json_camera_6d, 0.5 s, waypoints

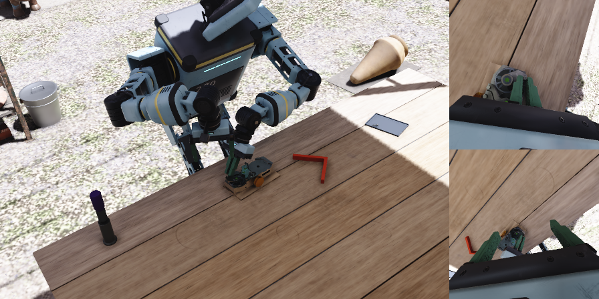R -34 19 1632, 8 78 62, -99 11 -1, 104. L 19 80 1880, -31 92 25, -69 -40 60, 8. Base. Camera 1288, -8 -78 -62
{"right": {"position": [-0.034, 0.019, 1.632], "rotation": [0.072, 0.617, -0.784, -0.994, 0.106, -0.007], "gripper": 0.104}, "left": {"position": [0.019, 0.080, 1.880], "rotation": [-0.649, -0.014, -0.761, -0.694, -0.400, 0.599], "gripper": 0.008}, "base": [0.000, 0.000, 0.000]}

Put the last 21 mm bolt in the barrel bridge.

{"right": {"position": [-0.034, 0.019, 1.632], "rotation": [0.072, 0.616, -0.784, -0.994, 0.106, -0.008], "gripper": 0.104}, "left": {"position": [0.018, 0.080, 1.880], "rotation": [-0.649, -0.014, -0.761, -0.694, -0.400, 0.599], "gripper": 0.023}, "base": [0.000, 0.000, 0.000]}
